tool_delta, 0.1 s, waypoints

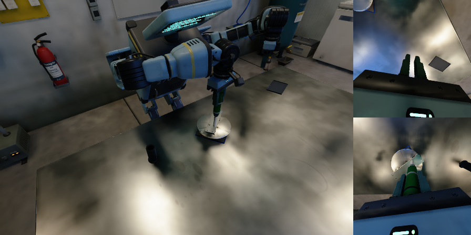R 151 441 571, 0 100 0, -74 0 -68, 29. L 419 408 818, 0 100 0, 41 0 91, 12. Base. Camera 674, -4 68 73, 100 5 0

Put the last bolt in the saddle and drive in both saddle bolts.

R501500503500499499471 L500500500 B500500500
